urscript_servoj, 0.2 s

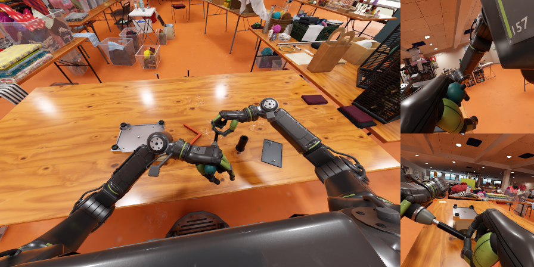R joints 35 45 -34 93 122 -69 -38, 420 -121 181, -35 61 -71, 44 77 45, 0, tips 18 40 106, 19 54 107, 7 44 68, -10 41 60, -21 40 55. L joints 29 18 -48 117 98 -66 -30, 228 -102 206, -47 -52 -72, 7 79 -61, 21, tips 15 -22 124, 15 -71 125, 6 -44 75, -10 -37 71, -21 -33 68. Torso joints 409. Base. Head -8 52. Camera 97 -12 611, 61 -8 -79, -14 -99 0
servoj([0.6034, 0.7904, -0.6011, 1.6285, 2.1262, -1.2019, -0.6594]) # right
rq_move(255) # right
set_thumb([0.018, 0.040, 0.106]) # right
set_index([0.019, 0.054, 0.107]) # right
set_middle([0.007, 0.044, 0.068]) # right
set_ring([-0.010, 0.041, 0.060]) # right
set_little([-0.021, 0.040, 0.055]) # right
servoj([0.5129, 0.3092, -0.8305, 2.0349, 1.7125, -1.1556, -0.5295]) # left
rq_move(200) # left
set_thumb([0.015, -0.022, 0.124]) # left
set_index([0.015, -0.071, 0.125]) # left
set_middle([0.006, -0.044, 0.075]) # left
set_ring([-0.010, -0.037, 0.071]) # left
set_little([-0.021, -0.033, 0.068]) # left
set_torso([0.409])
set_base([0.000, 0.000, 0.0000])
set_head([-0.1359, 0.9037])

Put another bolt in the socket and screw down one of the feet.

servoj([0.4805, 0.7875, -0.5231, 1.6445, 2.2294, -1.1218, -0.8002]) # right
set_thumb([0.019, 0.046, 0.103]) # right
set_index([0.021, 0.045, 0.101]) # right
set_middle([0.007, 0.044, 0.067]) # right
set_ring([-0.010, 0.042, 0.060]) # right
set_little([-0.021, 0.041, 0.054]) # right
servoj([0.5188, 0.3100, -0.8293, 2.0382, 1.7096, -1.1556, -0.5235]) # left
set_middle([0.006, -0.044, 0.073]) # left
set_ring([-0.010, -0.042, 0.060]) # left
set_little([-0.022, -0.040, 0.052]) # left
set_base([0.000, 0.000, 0.0002])
